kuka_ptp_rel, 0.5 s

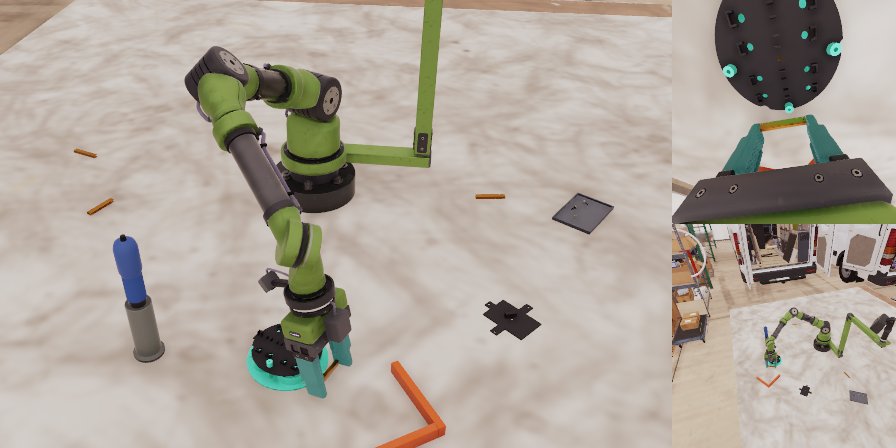R joints 26 60 56 82 -62 64 -48, 517 106 31, 9 19 -98, -91 41 0, 60. Camera 1184 208 787, -80 -11 -59, -13 99 0

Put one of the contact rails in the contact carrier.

PTP_REL {A1 0.13, A2 1.63, A3 0.44, A4 -0.04, A5 -1.80, A6 -0.48, A7 1.01}
GRIP(49.5)
